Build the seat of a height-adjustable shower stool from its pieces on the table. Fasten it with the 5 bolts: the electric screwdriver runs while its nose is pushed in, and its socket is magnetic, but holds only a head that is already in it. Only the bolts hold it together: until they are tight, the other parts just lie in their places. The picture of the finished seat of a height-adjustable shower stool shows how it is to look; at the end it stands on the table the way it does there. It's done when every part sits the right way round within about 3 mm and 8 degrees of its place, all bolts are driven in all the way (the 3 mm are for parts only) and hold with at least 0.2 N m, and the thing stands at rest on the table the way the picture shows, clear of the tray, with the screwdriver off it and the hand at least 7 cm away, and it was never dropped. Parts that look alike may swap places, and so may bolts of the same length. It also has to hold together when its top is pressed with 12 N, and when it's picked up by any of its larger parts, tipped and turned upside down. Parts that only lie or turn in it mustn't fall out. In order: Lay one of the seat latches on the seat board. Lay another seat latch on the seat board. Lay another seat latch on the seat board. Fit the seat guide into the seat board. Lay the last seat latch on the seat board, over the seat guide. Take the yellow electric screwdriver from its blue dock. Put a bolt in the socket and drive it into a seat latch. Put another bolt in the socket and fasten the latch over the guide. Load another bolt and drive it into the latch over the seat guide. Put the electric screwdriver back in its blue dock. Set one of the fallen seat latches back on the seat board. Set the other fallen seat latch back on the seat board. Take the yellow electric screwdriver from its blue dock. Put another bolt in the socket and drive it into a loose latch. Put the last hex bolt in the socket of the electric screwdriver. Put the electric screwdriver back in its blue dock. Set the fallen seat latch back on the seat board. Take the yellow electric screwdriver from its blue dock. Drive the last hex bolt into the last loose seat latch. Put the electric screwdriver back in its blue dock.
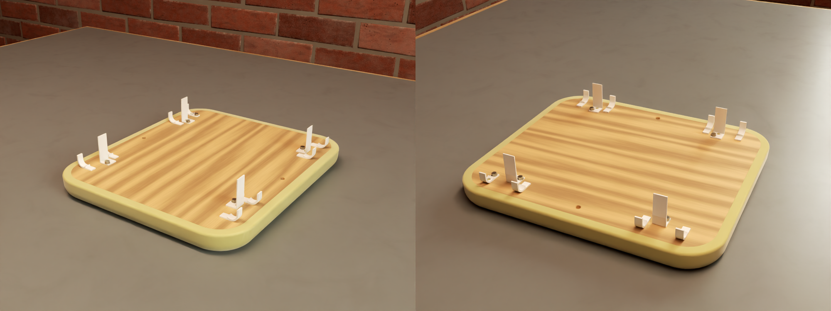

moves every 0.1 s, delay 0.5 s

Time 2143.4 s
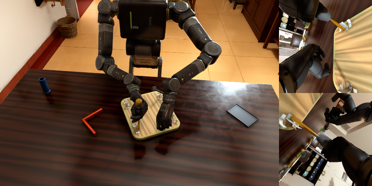C542 R491693413457506410590511458000t516554619i524551624m505541618r490537573l478537571e444692528 L533718423527594479559501581012t517473606i517433608m506457574r490460566l479461560e594657499

R498499502
R498499502
hold
hold
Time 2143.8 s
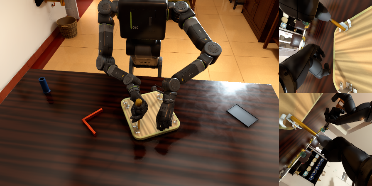C542 R491693413457506410590511458000t516554619i524551624m505541618r490537573l478537571e445692528 L533718423527594479559501581012t517473606i517433608m506457574r490460566l479461560e594657499

hold
hold
hold
hold
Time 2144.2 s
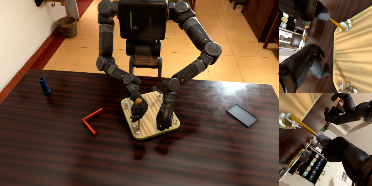C542 R490692413457506410590511458000t516554619i524551624m505541618r490537573l478537571e445693528 L533718423527594479559501581012t517473606i517433608m506457574r490460566l479461560e595657499

hold
R499500501
hold
R499500501
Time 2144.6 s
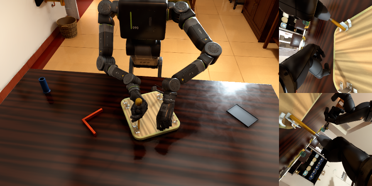C542 R490692413457506410590511457000t516554619i524551624m505541618r490537573l478537571e446693528 L533718423527594479559501581012t517473606i517433608m506457574r490460566l479461560e595657499

hold
hold
hold
hold
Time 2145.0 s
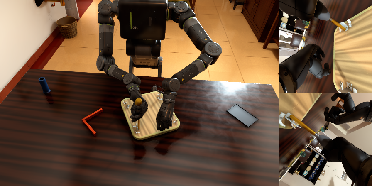C542 R490692413457506410590511457000t516554619i524551624m505541618r490537573l478537571e446693528 L533718423527594479559501581012t517473606i517433608m506457574r490460566l479461560e595657499

hold
hold
hold
hold
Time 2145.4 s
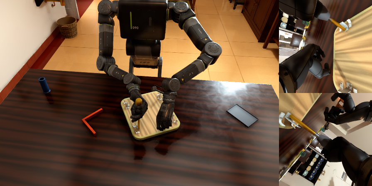C542 R490692413457506410590511457000t516554619i524551624m505541618r490537573l478537571e446693528 L533718423527594479559501581012t517473606i517433608m506457574r490460566l479461560e595657499

R499500501
R499499501
R498498501
hold
